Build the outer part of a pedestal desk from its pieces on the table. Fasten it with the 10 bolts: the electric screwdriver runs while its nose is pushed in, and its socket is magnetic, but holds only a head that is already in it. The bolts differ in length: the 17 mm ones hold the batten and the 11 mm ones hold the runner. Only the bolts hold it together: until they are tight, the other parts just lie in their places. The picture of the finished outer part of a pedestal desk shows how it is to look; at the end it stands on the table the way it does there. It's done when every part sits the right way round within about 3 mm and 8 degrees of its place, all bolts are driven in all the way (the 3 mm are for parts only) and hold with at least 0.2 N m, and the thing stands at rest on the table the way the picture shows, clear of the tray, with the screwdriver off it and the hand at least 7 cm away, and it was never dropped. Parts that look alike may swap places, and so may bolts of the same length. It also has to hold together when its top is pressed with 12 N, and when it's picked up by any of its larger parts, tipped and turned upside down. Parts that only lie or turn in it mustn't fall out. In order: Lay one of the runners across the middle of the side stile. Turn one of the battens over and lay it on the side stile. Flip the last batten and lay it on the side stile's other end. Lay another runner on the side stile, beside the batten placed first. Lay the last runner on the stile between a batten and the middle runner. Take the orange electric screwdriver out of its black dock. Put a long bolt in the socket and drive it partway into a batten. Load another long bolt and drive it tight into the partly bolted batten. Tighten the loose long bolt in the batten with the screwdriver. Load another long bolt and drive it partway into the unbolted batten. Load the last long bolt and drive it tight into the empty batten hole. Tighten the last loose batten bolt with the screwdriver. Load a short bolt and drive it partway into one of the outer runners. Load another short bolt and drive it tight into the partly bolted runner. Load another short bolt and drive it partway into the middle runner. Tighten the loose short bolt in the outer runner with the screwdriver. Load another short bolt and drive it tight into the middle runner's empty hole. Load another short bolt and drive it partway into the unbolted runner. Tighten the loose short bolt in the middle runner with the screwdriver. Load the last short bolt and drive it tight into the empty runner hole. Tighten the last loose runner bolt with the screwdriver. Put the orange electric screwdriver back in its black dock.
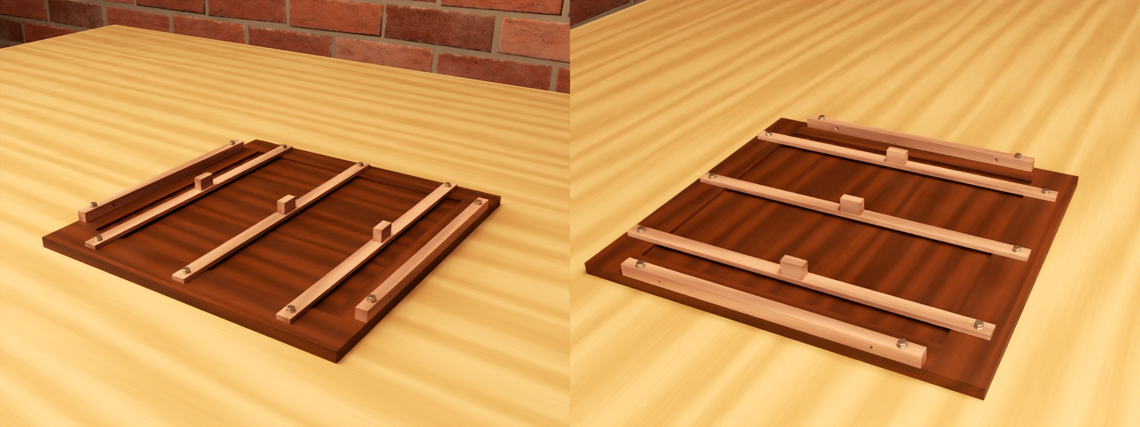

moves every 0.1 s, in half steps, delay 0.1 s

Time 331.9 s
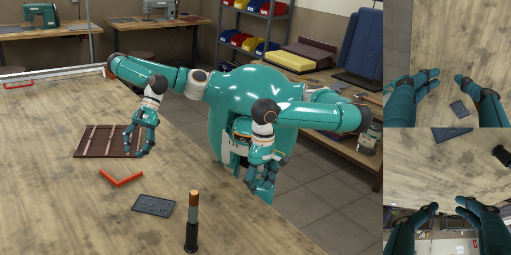C528 R466653493473583451588500452033t500474646i512524647m488524647e436614576 L563652452510599494419504441028t500523646i512478647m488478647e632605475

R589502436529496484500t500497500i500503500m500503500 L606502488472540486500
R589502435529494484500t500497500i500504500m500504500e551510368 L606500488470542489500
R588502431530494486500t500497500 L607500490468542489500
R583502430528494487500t500496500i500504500m500504500 L609500491467540494500e627494555
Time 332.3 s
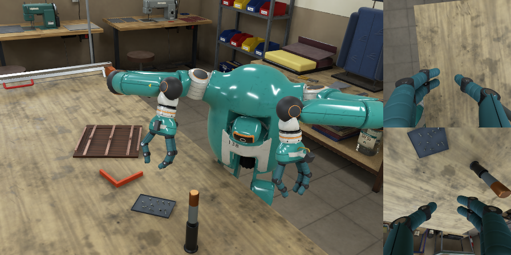C528 R486654479485594470589500455040t500471646i512528647m488528647e447617546 L587653449512594468405502468028t500523646i512478647m488478647e656604481

R581504428528494487500 L609502491468540496500
R580502431528496487500t500497500i500503500m500503500e588490408 L606502494468540498500
R578498433526496487500e596472422 L598500496471538501500
R561500448518496491500i500502500m500502500 L578500497478528501500
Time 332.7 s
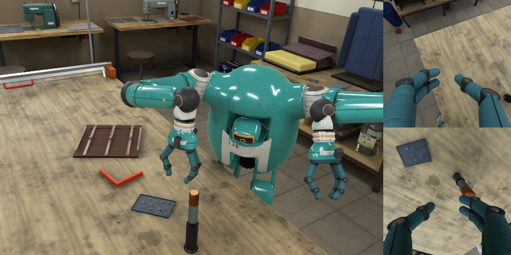C528 R504655464496600492591501459047t500467646i512531647m488531647e467615526 L610653447501583444400500498028t500523646i512478647m488478647e685604501

R539502466511498493500 L553500499484518502500
R516504482505500497500 L525502500492510500500
L506498500
R500500498500500500500
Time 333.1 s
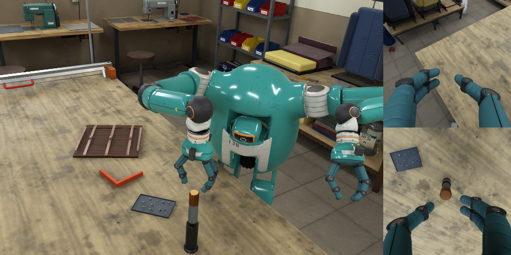C528 R512655458500600500592500460049t500467646i512533647m488533647e475615520 L619653447493576436401500511028t500523646i512478647m488478647e692604512

hold
hold
hold
hold
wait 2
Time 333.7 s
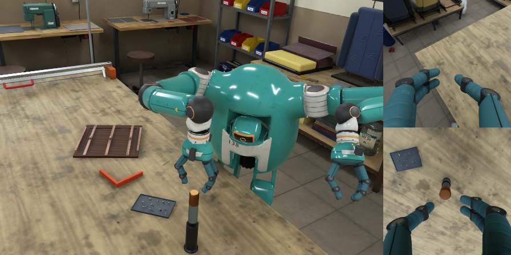C528 R512655458500600500592500460049t500466646i512533647m488533647e475615520 L619653447493577436401500510028t500523646i512478647m488478647e693604512

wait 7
R500504502
R502514508
R501530512
R498550515
R497566513
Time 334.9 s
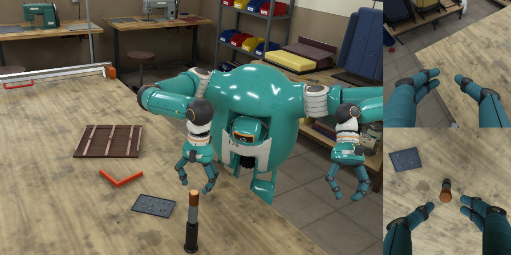C528 R512660460500600500592500460049t500466646i512533647m488533647e472619521 L619653447493577436401500511028t500523646i512478647m488478647e693604512

R500576508
R502576501e488534503
R502570500
R500560500
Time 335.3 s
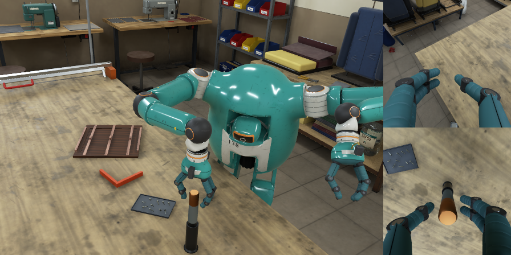C528 R512674461500600500592500460049t500466646i512533647m488533647e470625522 L619653447493577436401500510028t500523646i512478647m488478647e693604512

R500540502
R500526502
R500512502
hold
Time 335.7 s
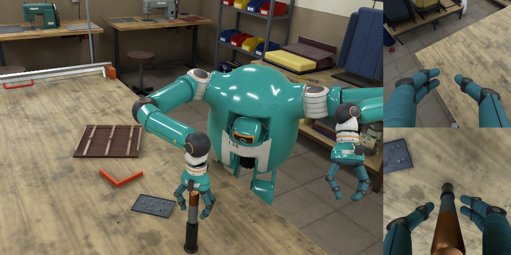C528 R512684462500600500592500460049t500466646i512533647m488533647e470630522 L619653447493576436401500510028t500523646i512478647m488478647e693605512

hold
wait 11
R500500498t500501500i500499500m500499500
R499504496500500498500t500507499i500495499m500495499
R500506494t500514497i500490498m500490498
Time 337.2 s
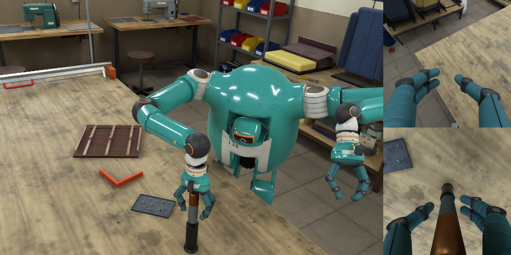C528 R512684462500600500592500460048t500467646i512532647m488533647e469630522 L619653447493577436401500510028t500523646i512478647m488478647e693605512

R499508494t500518495i500486497m500486497
R500508498t500496501i500501501m500501501
R500510500t500490503
R502510500t500486503
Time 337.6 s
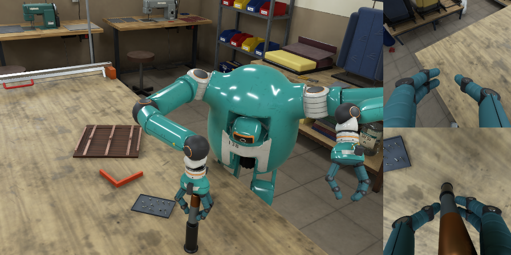C528 R512686461501600500592499460031t500476644i512524646m488524646e470631522 L619653447493577436401500510028t500523646i512478647m488478647e693605512

R502508500t500495501
R502506501t500499500
R500506502t500501500i500501500m500501500
R500504500
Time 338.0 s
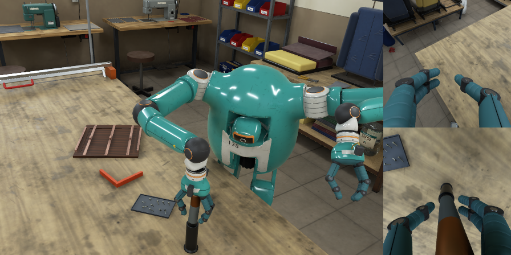C528 R513688461501600500592500460044t500468646i512529647m488529647e470632522 L619653447493577436401500510028t500523646i512478647m488478647e693605512

R500504498t500501500
R500506498
R500508500
hold
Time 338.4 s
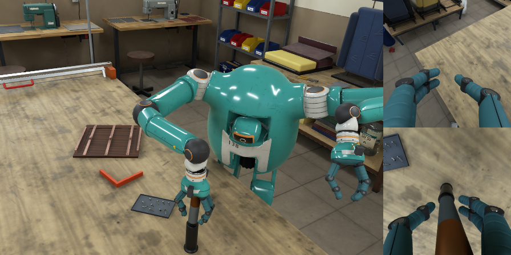C528 R513688461501600500592499460044t500469646i512530647m488530647e470632522 L619653447493577436401500510028t500523646i512478647m488478647e693605512

R500500500
hold
hold
hold
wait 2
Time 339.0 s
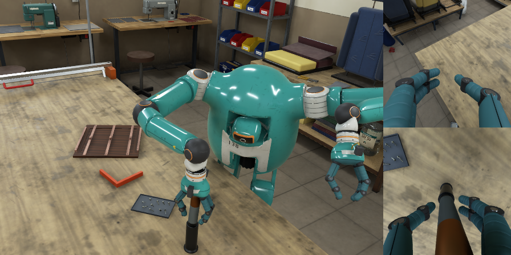C528 R513688461501600500592500460044t500469646i512530647m488530647e470632522 L619653447493577436401500510028t500523646i512478647m488478647e693605512

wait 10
Rt500506500i500495500m500495500
R500502500t500507498i500495499m500495499
R500504500t500516495i500488497m500488497
Rt500525490i500480494m500480494
Rt500529487i500477492m500477492
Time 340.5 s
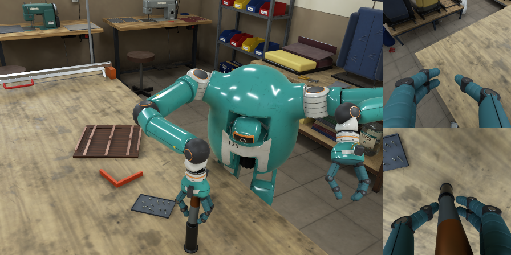C528 R512688461500600500592500460022t500479643i512519644m488519644e470633522 L619653447493577436401500510028t500523646i512478647m488478647e693605512

Rt500524489i500484494m500483494
Rt500522491i500486496m500484495
Rt500527487i500482494m500480493
Rt500528486i500481493m500479492
Rt500529485i500480492m500478491
hold
hold
Ri500481492
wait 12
R502502500
R504498499
R504488499
R504472499
R504452499
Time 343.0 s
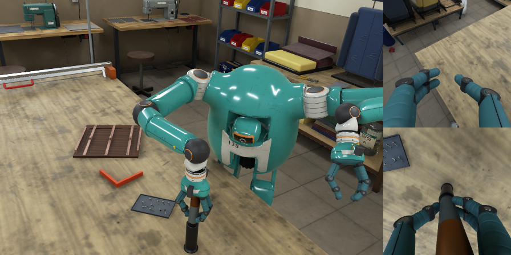C528 R513687461500600500592500460020t500481643i512517645m488518645e470631522 L619653447493577436401500510028t500523646i512478647m488478647e693605512

R502432500
R501418498
R503410497
R505406495
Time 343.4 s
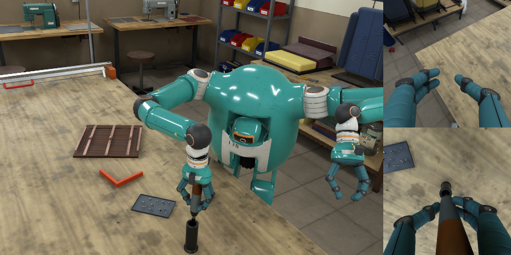C528 R513674460501600500592499460019t500481643i512517645m488518645e471626522 L619653447493576436401500510028t500523646i512478647m488478647e693605512

R507406494
R509416494e522440497
R507436496e517442502
R502458500
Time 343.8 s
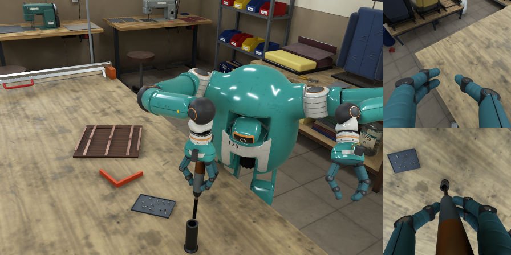C528 R515653459501600500592499460019t500481643i512517645m488518645e476611520 L619653447493577436401500510028t500523646i512478647m488478647e693604512

R500480500
hold
hold
hold
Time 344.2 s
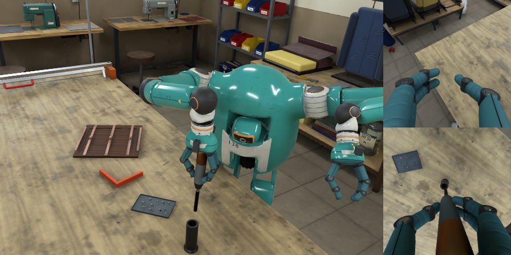C528 R515649459501600500592500460019t500481643i512517645m488518645e477610520 L619653447493577436401500510028t500523646i512478647m488478647e693604512

hold
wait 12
B500498494
B499494484
B497490471
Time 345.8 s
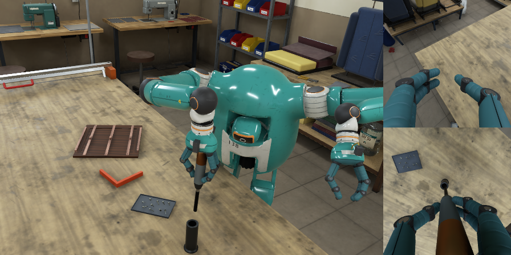C528 R513649460500600500591500459019t500481643i512517645m488518645e474610523 L617653446492577436401500512028t500523646i512478647m488478647e690604510

B496486460
B495482449
B494479441
B493477434
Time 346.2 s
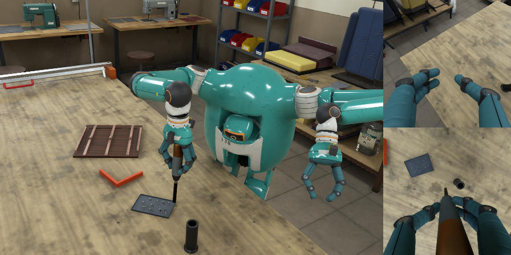C528 R491649474500600500585500447019t500481643i512517645m488518645e460610543 L592653446484577438403500525028t500523646i512478647m488478647e671604498

R499498502 B492476428
B492475425
B492474424
Rm500477490 B492475426
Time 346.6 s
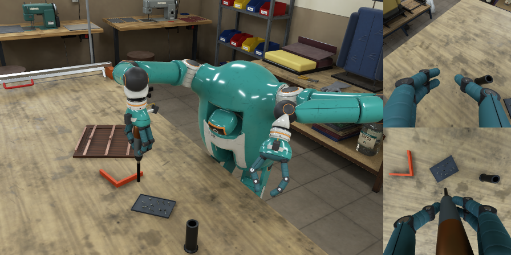C528 R463649498501600500573499432019t500481643i512517645m488518645e447610569 L557653452472577442410500543028t500523646i512478647m488478647e648604489

B492476429
B493477434
B494480441
B495483450
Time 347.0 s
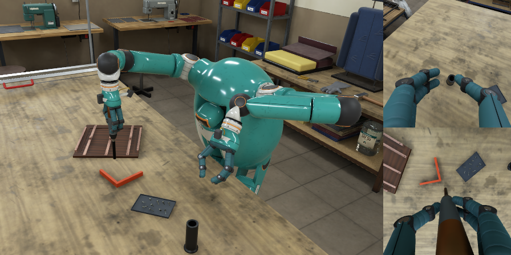C528 R435649536501600500555499416019t500481643i512517645m488518645e436610612 L515653468459577450423500563028t500523646i512478647m488478647e609604482

B496486460
B497490471
B498495484
hold
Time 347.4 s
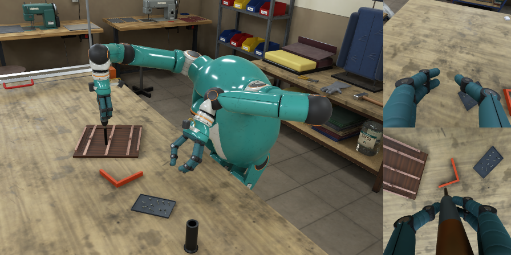C528 R426649554501600499546499411019t500481643i512517645m488518645e435610626 L499653478454577455430500571028t500523646i512478647m488478647e597604482

hold
hold
hold
hold
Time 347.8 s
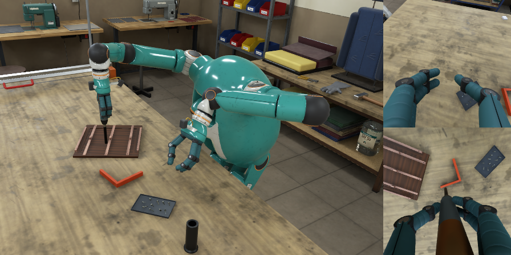C528 R426649555500600500545500411019t500481643i512517645m488518645e435610627 L498653479454577455430500572028t500523646i512478647m488478647e596604482

hold
hold
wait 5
Lt500507502i500494502m500494502
Lt500522505i500478505m500478505
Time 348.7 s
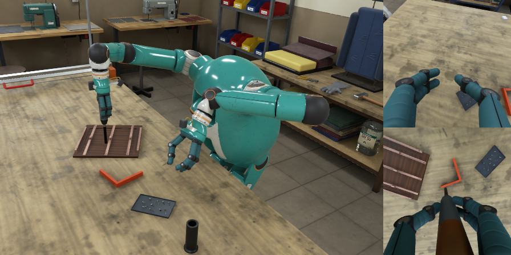C528 R426649556500600500545500411019t500481643i512517645m488518645e435610627 L498653479454577455430500572028t500523646i512478647m488478647e596604482

Lt500537504i500460503m500460503
Lt500542498i500458498m500458498
Rt500528486 Li500468495m500468495
Lt500518495
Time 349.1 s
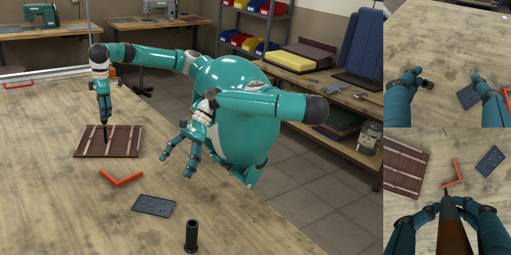C528 R425649556500600500545500411019t500481643i512517645m488518645e435610627 L498653479454577455430500572116t500567648i512434649m488434649e596604482

hold
hold
hold
hold
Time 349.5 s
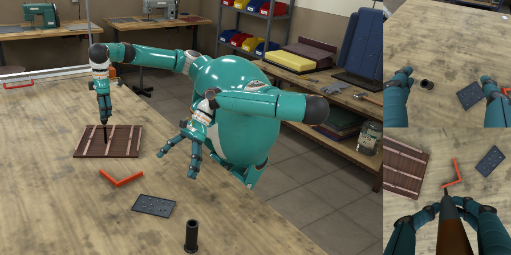C528 R425649556500600500545500411019t500481643i512517645m488518645e435610627 L498653479454577455430500572126t500575646i512427647m488427647e596604482

L500502502t500495500i500505500m500505500
Ri500481493 L496510509503496497500t500488500i500512500m500512500
L490522519507492494500t500488500
L483540531512488489500t500490499i500511499m500510499
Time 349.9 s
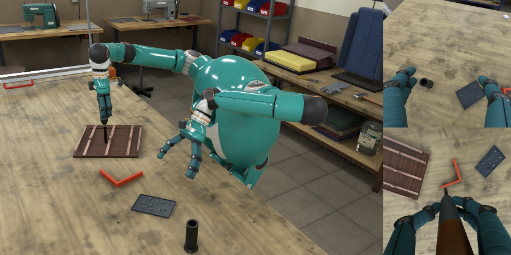C528 R426649556500600500545500411019t500481643i512517645m488518645e435610627 L497655481457579456428500570111t500565646i512437647m488437647e592605481

Ri500481492 L475554541516484484500t500493500i500511500m500510500
L473562548520480483500t500494500i500511500m500511500
L471564550522478482500t500495500i500512500m500512500
L472564554523478484500t500494500i500512498m500511499
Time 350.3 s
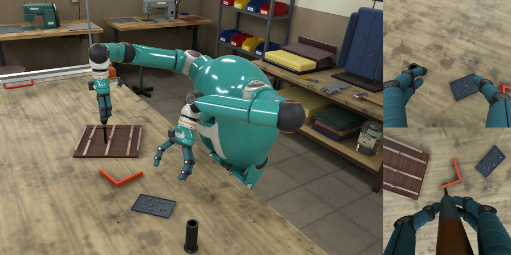C528 R425649556500600500545500411019t500481644i512517645m488518645e435610627 L491668491473589463419500559090t500556646i512450647m488449647e572609477

L472562554523478486500t500493500i500512493m500511494e416522500
L474564552523478486500t500492500i500512487m500512488
L475566549525480485500t500491498i500512486m500513485
L473564550526480487500t500491494i500510490m500511489
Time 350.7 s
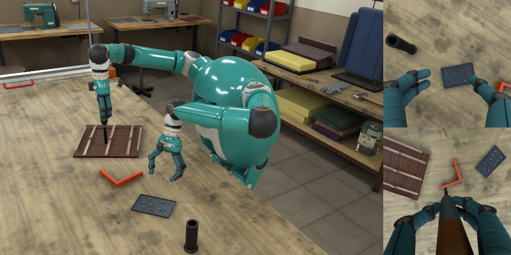C528 R425649556500600500545500411019t500481644i512517645m488518645e435611627 L486683503489597477410500545064t500548645i512467635m488466636e555616477

L472566552526478489500t500491491i500510496m500510495
L474564552527478491500t500490488i500509499m500510499
L476558545523482492500t500488489i500512500m500512500
L484544533517486496500t500490493i500512500m500512500
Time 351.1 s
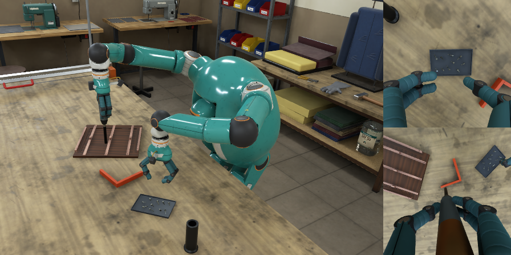C528 R425649556500600500545500411019t500481644i512517645m488518645e435611627 L480697515499600495405500530039t500534633i512478631m488478631e544625479

L491528521512492497500t500493497i500510500m500511500
L496512509506496499500t500495499i500505500m500506500
Lt500495500i500503500m500504500
L500500500t500489500i500502500
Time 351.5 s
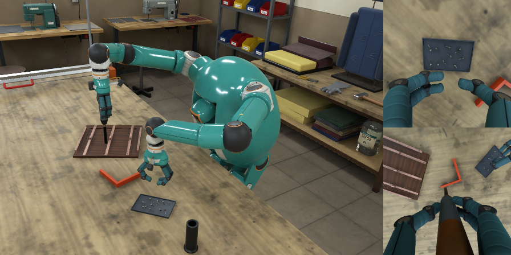C528 R426649556500600500545500411019t500481644i512517645m488518645e435611627 L479701517501600500403500526021t500526630i512487631m488488631e542628480

Lt500497499m500501499
Lt500493497i500506497m500505497
Lt500488493i500511494m500510494
Lt500484491i500513492m500512493
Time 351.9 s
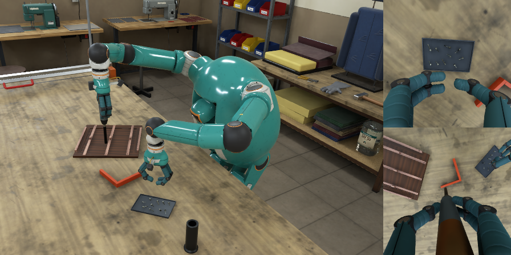C528 R425649556500600500545500411019t500481644i512517645m488518645e435611627 L479701517500600500403500526007t500516627i512493628m488492628e542628480

Lt500488494i500508495m500508495
Lt500502506i500491505m500492505
Lt500505506m500490506
Lt500505506i500491505
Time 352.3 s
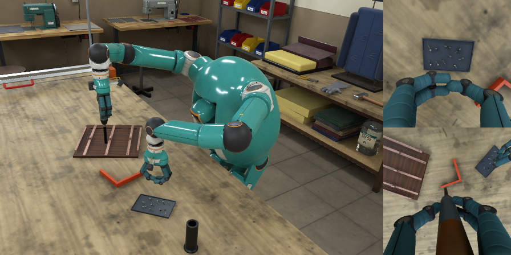C528 R425649556500600500545500411019t500481644i512517645m488518645e435611627 L479701517500600500403500526000t500509626i512495628m488495628e542628480

hold
hold
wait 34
L502502500500504500500
L503506497500516500500
